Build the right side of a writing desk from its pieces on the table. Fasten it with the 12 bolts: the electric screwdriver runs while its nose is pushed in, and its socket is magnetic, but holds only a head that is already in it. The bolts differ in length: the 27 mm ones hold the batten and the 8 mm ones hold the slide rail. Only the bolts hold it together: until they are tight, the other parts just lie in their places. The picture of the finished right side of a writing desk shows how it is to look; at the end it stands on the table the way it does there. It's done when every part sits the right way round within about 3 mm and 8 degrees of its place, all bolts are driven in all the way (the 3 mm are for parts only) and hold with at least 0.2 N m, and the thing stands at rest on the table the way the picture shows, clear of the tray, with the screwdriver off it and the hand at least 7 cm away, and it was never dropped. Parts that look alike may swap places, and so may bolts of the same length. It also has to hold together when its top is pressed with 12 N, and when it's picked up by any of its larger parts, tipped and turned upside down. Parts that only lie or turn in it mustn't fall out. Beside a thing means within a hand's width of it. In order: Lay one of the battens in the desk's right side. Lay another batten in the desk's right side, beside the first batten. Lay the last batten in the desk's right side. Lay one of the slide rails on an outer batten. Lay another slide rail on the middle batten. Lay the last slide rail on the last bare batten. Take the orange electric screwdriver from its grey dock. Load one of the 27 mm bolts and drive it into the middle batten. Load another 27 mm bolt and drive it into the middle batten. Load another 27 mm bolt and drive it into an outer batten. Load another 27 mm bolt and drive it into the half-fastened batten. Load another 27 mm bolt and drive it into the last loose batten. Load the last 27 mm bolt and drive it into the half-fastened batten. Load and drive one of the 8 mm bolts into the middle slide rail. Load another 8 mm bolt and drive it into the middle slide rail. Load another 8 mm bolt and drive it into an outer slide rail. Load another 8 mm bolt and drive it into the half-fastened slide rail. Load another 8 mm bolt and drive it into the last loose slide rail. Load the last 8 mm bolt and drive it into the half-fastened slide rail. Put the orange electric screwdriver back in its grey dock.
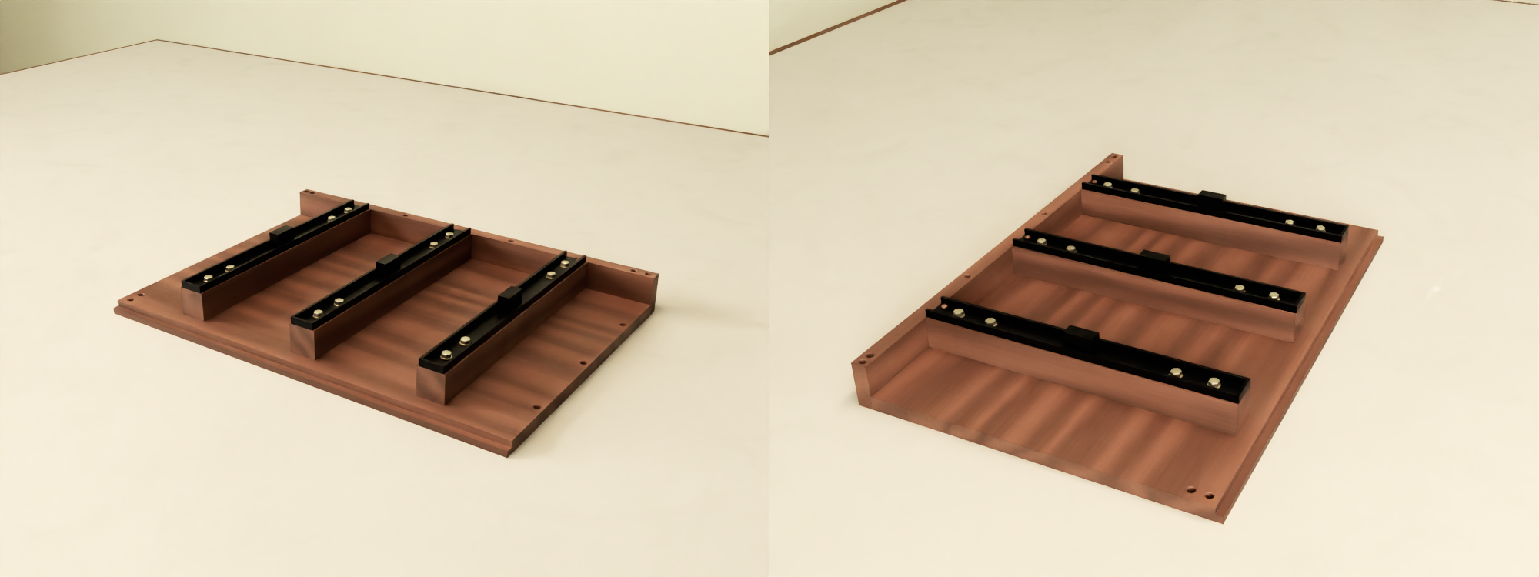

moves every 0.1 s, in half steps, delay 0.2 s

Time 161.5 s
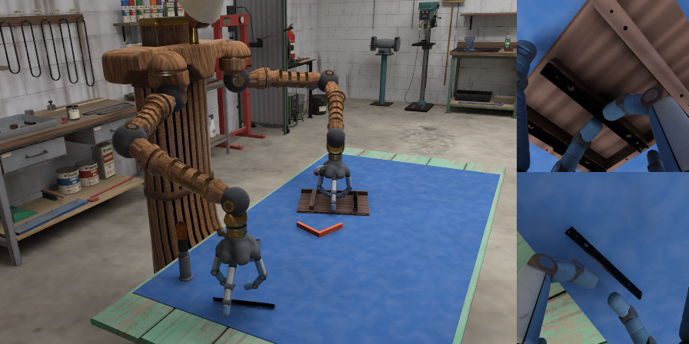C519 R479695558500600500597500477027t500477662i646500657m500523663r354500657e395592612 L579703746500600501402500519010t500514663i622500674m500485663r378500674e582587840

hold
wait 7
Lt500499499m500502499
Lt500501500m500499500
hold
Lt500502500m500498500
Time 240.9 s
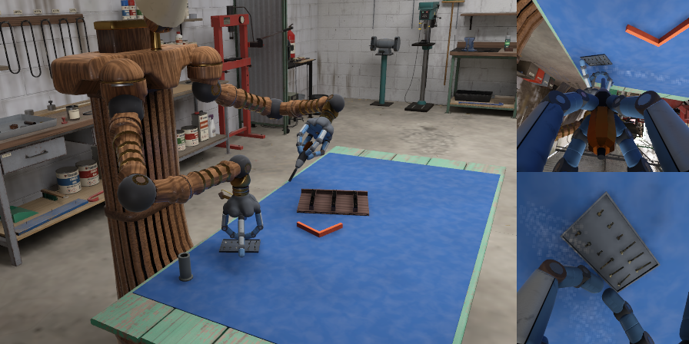C519 R479698643500600500600500499006t500487663i646500657m500513663r356500660e407620569 L544641721448560439573568505024t500520679i522500678m500476679r478499679e517620844

Lt497475485
Lt497475485
Lt497475485m498536477
Lt497475485
Lt497475485
Lt497475485
Lt497475485
R497500500 Lt497475485
R497510506 Lt497475485
R495524510 Lt497475485i471500482
R494534517500502500500 Lt497475485
R492540521 Lt497475485
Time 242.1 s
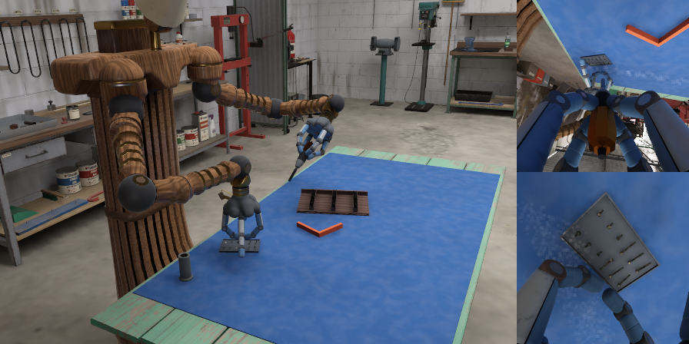C519 R479699644500600500600500499006t500487663i646500657m500513663r356500660e407620569 L544641721448560439573568505024t500521679i522500678m500477679r478500679e517620844

R492536515 Lt497475485
R495526507 Lt497475485
R497514503 Lt497475485
R499508501 Lt497475485
R500504500 Lt497475485r536500475
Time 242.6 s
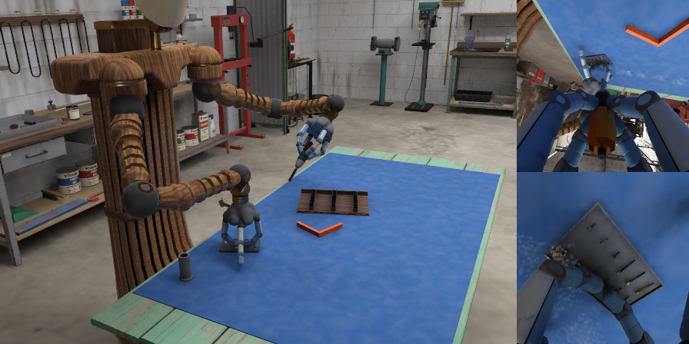C519 R478708648500600500600500498006t500487663i646500657m500513663r356500660e408627572 L544641721448560439573568505025t500521679i522500678m500477679r478500679e517620844

Lt497475485
R497504500 Lt497475485
R497508500 Lt497475485
Lt497475485
Lt497475485
